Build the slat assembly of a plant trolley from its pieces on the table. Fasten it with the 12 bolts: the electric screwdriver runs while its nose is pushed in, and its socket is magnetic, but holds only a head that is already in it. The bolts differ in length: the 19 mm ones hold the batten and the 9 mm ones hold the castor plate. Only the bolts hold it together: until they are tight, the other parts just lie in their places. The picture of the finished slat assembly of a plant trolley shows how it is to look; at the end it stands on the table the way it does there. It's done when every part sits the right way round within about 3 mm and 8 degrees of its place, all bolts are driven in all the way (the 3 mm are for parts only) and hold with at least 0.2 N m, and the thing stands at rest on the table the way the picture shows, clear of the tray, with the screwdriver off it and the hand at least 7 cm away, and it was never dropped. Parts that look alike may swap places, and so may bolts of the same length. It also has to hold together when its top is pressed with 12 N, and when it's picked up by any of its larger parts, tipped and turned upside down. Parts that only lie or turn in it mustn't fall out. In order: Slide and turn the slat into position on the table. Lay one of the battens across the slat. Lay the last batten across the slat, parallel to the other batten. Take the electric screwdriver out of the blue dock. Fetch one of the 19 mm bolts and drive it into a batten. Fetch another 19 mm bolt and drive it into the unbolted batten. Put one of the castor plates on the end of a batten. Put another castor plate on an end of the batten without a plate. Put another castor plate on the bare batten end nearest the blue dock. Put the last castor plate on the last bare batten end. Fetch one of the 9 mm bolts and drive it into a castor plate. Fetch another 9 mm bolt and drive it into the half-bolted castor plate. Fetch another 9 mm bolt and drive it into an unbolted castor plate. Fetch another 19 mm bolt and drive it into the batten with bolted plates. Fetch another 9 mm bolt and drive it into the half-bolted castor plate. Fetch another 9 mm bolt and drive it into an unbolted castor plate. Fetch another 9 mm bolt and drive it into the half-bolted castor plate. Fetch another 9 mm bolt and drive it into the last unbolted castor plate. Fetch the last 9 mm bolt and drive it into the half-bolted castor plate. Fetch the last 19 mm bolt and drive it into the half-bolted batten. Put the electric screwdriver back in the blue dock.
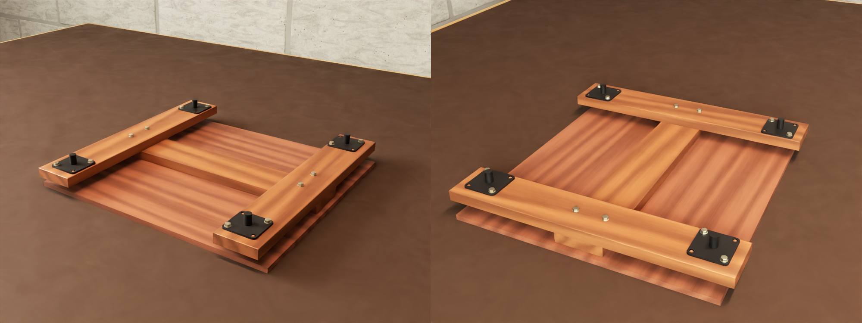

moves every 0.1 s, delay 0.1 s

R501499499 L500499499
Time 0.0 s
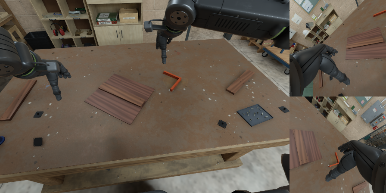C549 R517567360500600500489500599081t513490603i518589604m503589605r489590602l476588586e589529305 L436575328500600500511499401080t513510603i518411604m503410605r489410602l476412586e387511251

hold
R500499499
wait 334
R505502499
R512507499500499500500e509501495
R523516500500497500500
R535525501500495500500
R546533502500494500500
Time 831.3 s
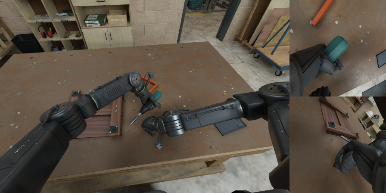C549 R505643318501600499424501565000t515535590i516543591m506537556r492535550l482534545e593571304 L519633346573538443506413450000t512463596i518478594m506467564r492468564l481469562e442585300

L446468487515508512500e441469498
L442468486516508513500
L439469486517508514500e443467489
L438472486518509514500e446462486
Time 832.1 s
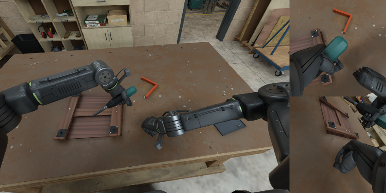C549 R505643318501600499424501565000t515535590i516543591m506537556r492535550l482534545e593571304 L483619340549574453515440421000t512463596i518478594m506467564r492468564l481469562e407567294

L434488487517509515500e457482466
L434492488518509515500
L434496489518509515500
L434499490518509514500i504517483
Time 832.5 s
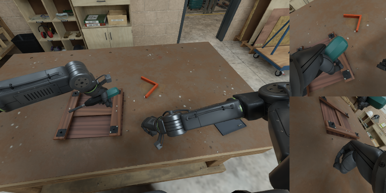C549 R505643318501600499424501565000t515535590i516543591m506537556r492535550l482534545e593571304 L462615337533588465514459410000t512463596i518477595m506467564r492468564l481469562e393561284

L434500491517509514500
L434502492517508514500i504517484
L435505492517508514500i503516485
L437507492516507514500
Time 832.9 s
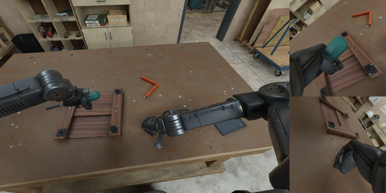C549 R505643318501600499424501565000t515535590i516543591m506537556r492535550l482534545e594571304 L441616335518597481510479403000t512463596i518478594m506467564r492468564l481469562e382560270

L441507493515507513500
L450506493513506511500i504517484
L463505495510505508500
L476504496507503506500
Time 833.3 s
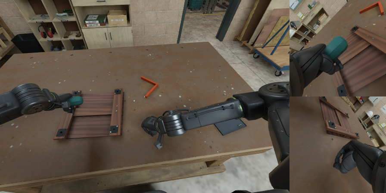C549 R505643318501600500424501565000t515535590i516543591m506537556r492535550l482534545e594571304 L422619334505600496504496400000t512463596i518477594m506467564r492468564l481469562e375560255

L487502497
hold
hold
hold
